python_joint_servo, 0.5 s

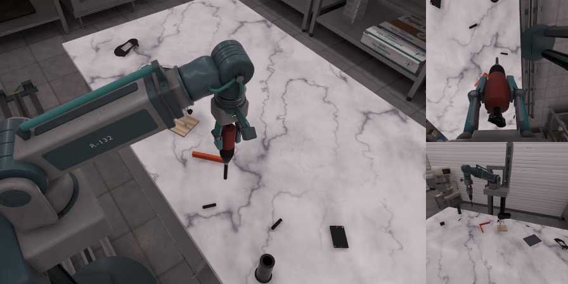R joints 18 108 5 5 1 -108 -99, 478 -130 336, 1 3 -100, -99 14 0, 37. Torso joints 691. Base. Camera 141 -568 972, 36 54 -76, 83 -56 0
arm.servo_j([0.306, 1.879, 0.005, 0.005, 0.025, -1.879, -1.726])
arm.gripper.move(0.037)
torso.move(0.691)
base.move(0.000, 0.000, 0.000)

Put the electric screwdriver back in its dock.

arm.servo_j([0.580, 1.812, 0.021, 0.021, 0.012, -1.808, -1.728])
arm.gripper.move(0.001)
